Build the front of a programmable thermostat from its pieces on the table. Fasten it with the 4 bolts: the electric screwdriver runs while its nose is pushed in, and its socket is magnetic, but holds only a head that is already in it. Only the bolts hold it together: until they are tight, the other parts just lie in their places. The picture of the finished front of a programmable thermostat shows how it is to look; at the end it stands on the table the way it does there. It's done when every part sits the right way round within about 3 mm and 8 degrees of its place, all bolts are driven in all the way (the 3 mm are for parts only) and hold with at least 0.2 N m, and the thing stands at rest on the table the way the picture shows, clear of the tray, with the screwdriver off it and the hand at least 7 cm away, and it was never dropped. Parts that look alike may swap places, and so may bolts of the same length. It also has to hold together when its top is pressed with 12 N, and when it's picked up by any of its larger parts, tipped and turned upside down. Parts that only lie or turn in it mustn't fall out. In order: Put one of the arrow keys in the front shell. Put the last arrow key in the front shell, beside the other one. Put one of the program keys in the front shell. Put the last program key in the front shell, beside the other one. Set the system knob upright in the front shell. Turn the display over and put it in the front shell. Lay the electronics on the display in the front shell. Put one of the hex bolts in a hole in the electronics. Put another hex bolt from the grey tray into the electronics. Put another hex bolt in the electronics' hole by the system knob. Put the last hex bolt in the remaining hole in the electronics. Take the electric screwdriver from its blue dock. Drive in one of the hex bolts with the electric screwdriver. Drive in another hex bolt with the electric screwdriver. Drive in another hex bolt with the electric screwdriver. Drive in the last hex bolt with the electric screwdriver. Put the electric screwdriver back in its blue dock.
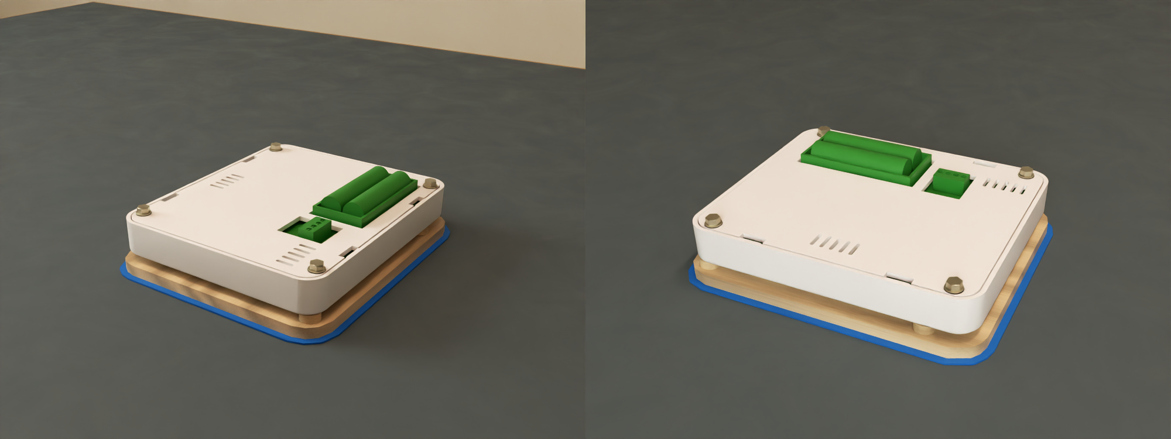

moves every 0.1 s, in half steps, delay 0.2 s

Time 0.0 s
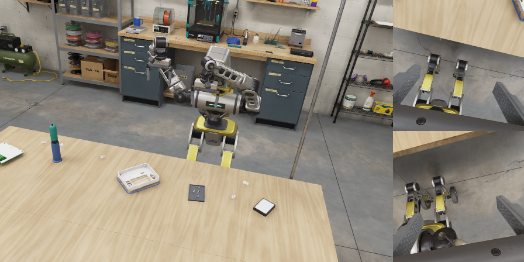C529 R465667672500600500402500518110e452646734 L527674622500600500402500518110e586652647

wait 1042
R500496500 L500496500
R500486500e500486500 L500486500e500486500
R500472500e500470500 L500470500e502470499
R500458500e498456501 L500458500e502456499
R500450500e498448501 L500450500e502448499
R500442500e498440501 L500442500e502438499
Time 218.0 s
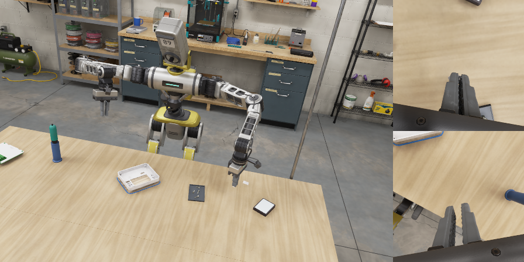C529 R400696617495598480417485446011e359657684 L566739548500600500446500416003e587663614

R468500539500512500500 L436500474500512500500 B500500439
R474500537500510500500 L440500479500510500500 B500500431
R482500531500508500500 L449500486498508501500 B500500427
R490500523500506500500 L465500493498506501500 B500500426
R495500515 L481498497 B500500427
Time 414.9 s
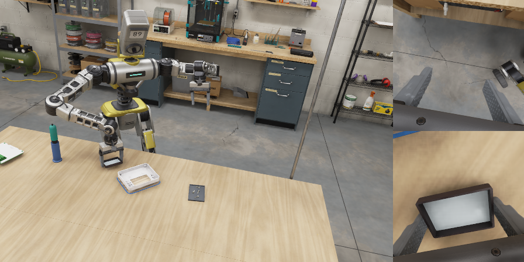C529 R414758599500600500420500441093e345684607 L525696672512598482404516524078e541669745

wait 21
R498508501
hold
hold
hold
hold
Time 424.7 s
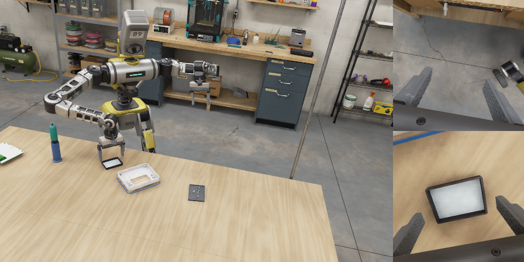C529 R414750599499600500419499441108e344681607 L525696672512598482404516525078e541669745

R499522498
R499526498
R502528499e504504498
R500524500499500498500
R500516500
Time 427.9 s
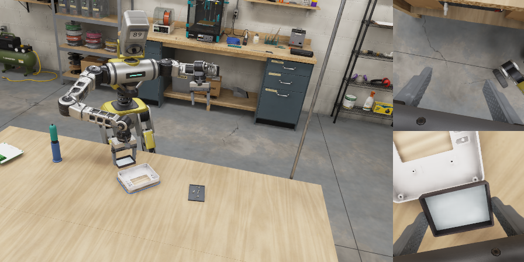C529 R440742579500600500419500441093e372680600 L525696672512598482404516524078e541669745

R569508446
R553514459
R534520473
R519524484
R508520493
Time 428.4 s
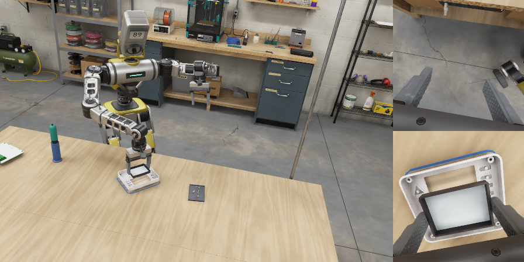C529 R456744567499600500419500441093e396681604 L525696672512598482404516524078e541669745

R501514497
hold
hold
hold
hold
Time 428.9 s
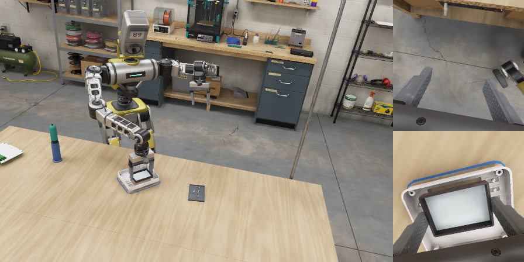C529 R458748565500600500419499441093e398683605 L525696672512598482404516525078e541669745

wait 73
R501504502
R503508501499500498500
R503516501498500496500
R502520499498500494500
R502518499
R502512499
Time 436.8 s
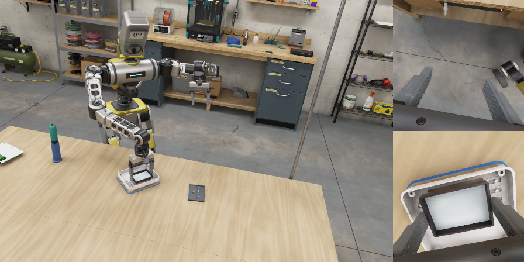C529 R458751565502600499419501441093e397684605 L525696672512598482404516525078e541669745

R503508501499500498500
R501506502
R498506501
R499506498
R497506499e502494499
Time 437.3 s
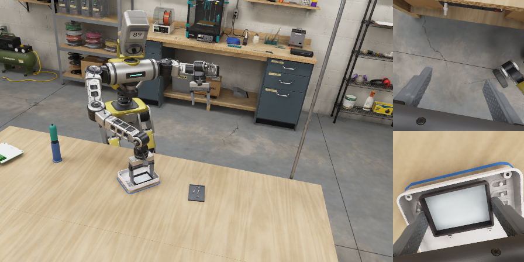C529 R458753566503600498419501441093e397686605 L525696672512598482404516525078e541669745

R496502502
R494502500
R494502500
R494502500
R494500500501500502500
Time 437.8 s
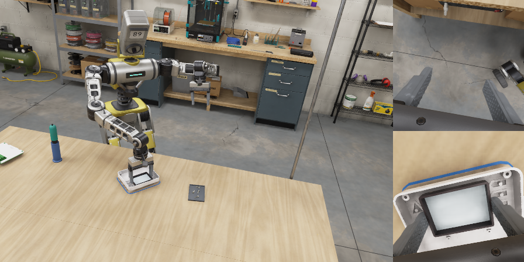C529 R458754566503600498419502441093e396685604 L525696672512598482404516525078e541669745

R496502500502500504500
R496504502502500506500
R496504502503500507500
R496504502501500508500
R498504501
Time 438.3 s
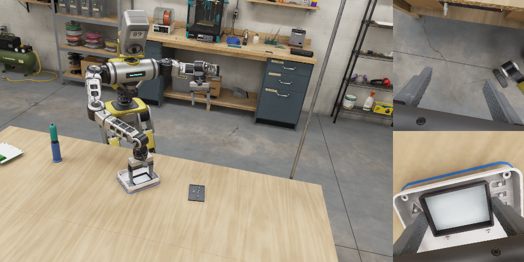C529 R458754566502600499419501441093e398685605 L525696672512598482404516524078e541669745

R500502500502502504500
hold
R500502500
hold
hold
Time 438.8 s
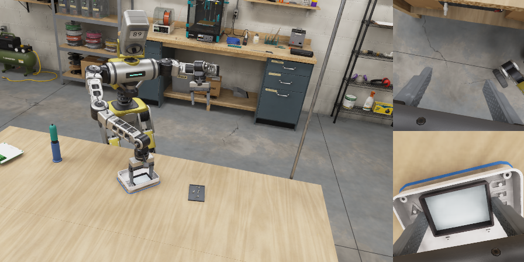C529 R458754565499600500419499441093e400685606 L525696672512598482404516525078e541669745

hold
hold
hold
R500502500500500500514
R500502500500500500507
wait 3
R500494500
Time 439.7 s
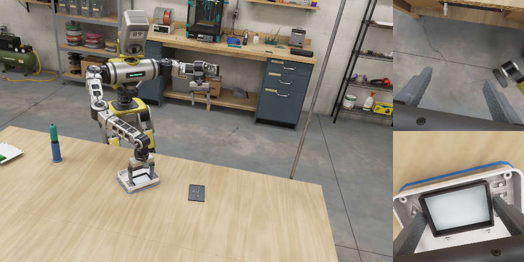C529 R458755566499600500419499441100e400685606 L525696672512598482404516524078e541669745

R500490500
R502482499
R500476500
R500472500
R500474500
R502480499
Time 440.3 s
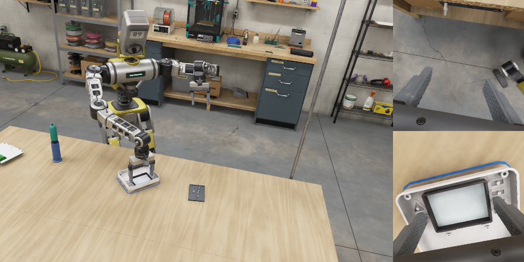C529 R458751566499600500419499441100e399683605 L525696672512598482404516525078e541669745

R500488500
R501494502
hold
R500500500
hold
